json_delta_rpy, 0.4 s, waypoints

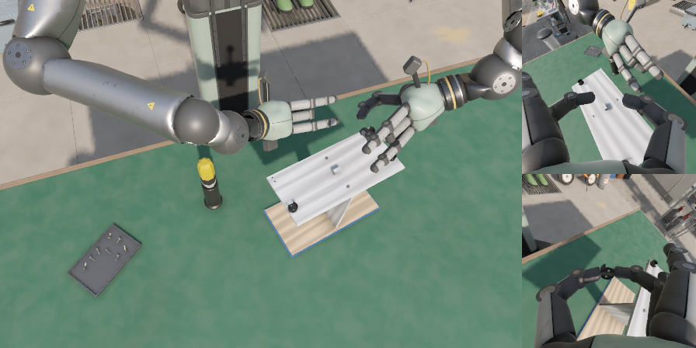R 406 29 994, -36 79 -49, 60 60 52, 15, tips 0 -20 129, 23 82 143, 0 13 131, -23 83 143. L 528 92 1074, -22 -85 -49, -87 39 -29, 36, tips 0 27 128, 23 -103 129, 0 -26 130, -23 -102 129. Base. Camera 863 -233 1634, -46 18 -87, 33 94 2

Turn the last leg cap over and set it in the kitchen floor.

{"right": {"position": {"x": 32.8, "y": -8.6, "z": 62.1}, "rotation": {"roll": 14.8, "pitch": 12.7, "yaw": -6.4}, "grip": 0.01, "thumb": {"thumb_x": 0.0, "thumb_y": 3.3, "thumb_z": -1.3}, "index": {"index_x": 0.0, "index_y": 0.1, "index_z": -0.1}, "middle": {"middle_x": 0.0, "middle_y": -4.8, "middle_z": -2.1}, "ring": {"ring_x": 0.0, "ring_y": -0.3, "ring_z": 0.2}}, "left": {"position": {"x": -49.7, "y": 14.3, "z": 8.0}, "rotation": {"roll": -11.7, "pitch": 21.3, "yaw": 18.3}, "thumb": {"thumb_x": 0.0, "thumb_y": 0.3, "thumb_z": 0.1}, "index": {"index_x": 0.0, "index_y": 0.0, "index_z": 0.1}, "middle": {"middle_x": 0.0, "middle_y": -0.1, "middle_z": -0.1}, "ring": {"ring_x": 0.0, "ring_y": 0.5, "ring_z": 0.4}}}
